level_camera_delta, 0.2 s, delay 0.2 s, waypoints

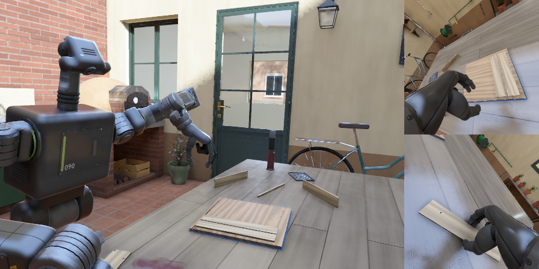R -75 422 412, 0 100 0, 99 0 17, 38, tips 15 19 125, 24 72 126, 6 72 125, -10 40 66, -22 39 60. L -1 244 1022, -1 100 1, -100 -1 -4, 39, tips 15 -20 124, 24 -74 126, 6 -74 126, -10 -40 66, -21 -39 60. Base. Camera 1198, 0 14 99, 100 -3 0

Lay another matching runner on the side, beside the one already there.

R500500501500500500484t500508499i500499499m500498499r500500498l501500498 L500500500500500500501t500501500i500500500m500500499r500500501l500499499 B500500499
